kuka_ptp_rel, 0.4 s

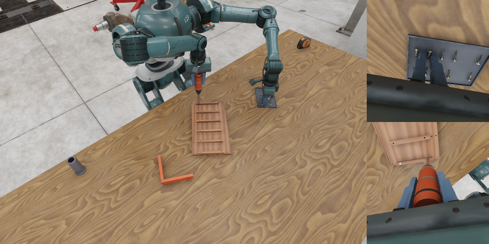R joints 119 16 -107 124 -70 69 -46, 290 -18 162, 0 0 -100, -57 -82 0, 36. L joints 86 45 -105 89 -93 73 -93, 498 249 15, 0 0 -100, -66 75 0, 9. Torso joints 319. Base. Camera 920 -545 851, -54 36 -76, 62 78 -7

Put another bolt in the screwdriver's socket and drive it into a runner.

R: PTP_REL {A1 0.05, A2 0.05, A3 0.03, A4 0.19, A5 0.00, A6 -0.02, A7 0.13}
R: GRIP(0.0)
L: PTP_REL {A1 -0.07, A2 0.00, A3 -0.03, A4 -0.04, A5 -0.13, A6 -0.14, A7 0.02}
L: GRIP(0.2)
